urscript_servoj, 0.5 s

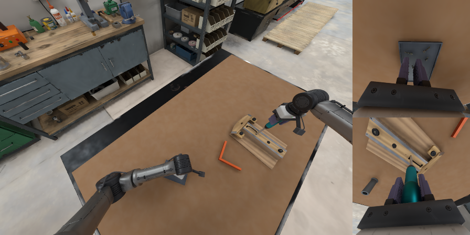R joints 77 70 -86 86 86 -81 16, 517 -514 228, 2 0 -100, -1 100 0, 34. L joints 27 12 -71 108 31 -105 139, 306 -28 42, 0 0 -100, -88 47 0, 14. Torso joints 389. Base. Head 0 60. Camera 227 0 761, 50 0 -87, 0 -100 0
servoj([1.3404, 1.2137, -1.5009, 1.4931, 1.5022, -1.4071, 0.2808]) # right
rq_move(163) # right
servoj([0.4776, 0.2080, -1.2475, 1.8923, 0.5350, -1.8239, 2.4285]) # left
rq_move(216) # left
set_torso([0.389])
set_base([0.000, 0.000, 0.0000])
set_head([0.0013, 1.0458])

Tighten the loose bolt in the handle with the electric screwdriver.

servoj([1.3301, 1.2140, -1.5041, 1.4945, 1.4926, -1.3918, 0.2844]) # right
rq_move(255) # right
servoj([0.4774, 0.2099, -1.2471, 1.8946, 0.5355, -1.8250, 2.4286]) # left
set_base([0.000, 0.000, -0.0002])
